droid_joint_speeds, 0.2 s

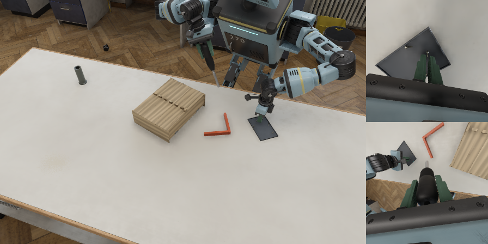R joints 136 22 -72 85 111 -91 45, 516 -18 347, 1 42 -91, 41 -83 -38, 36. L joints 137 54 -124 117 89 -67 155, 451 273 26, 0 0 -100, -100 -7 0, 7. Torso joints 343. Base. Camera 1453 501 1107, -54 -38 -75, -56 83 -2

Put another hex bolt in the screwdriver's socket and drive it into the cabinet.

[0.00, 0.00, 0.00, 0.00, 0.00, 0.00, 0.00, 1.00, -0.06, -0.02, -0.02, -0.03, -0.05, 0.05, 0.01, 0.92, 0.000, 0.000, 0.000, 0.00]
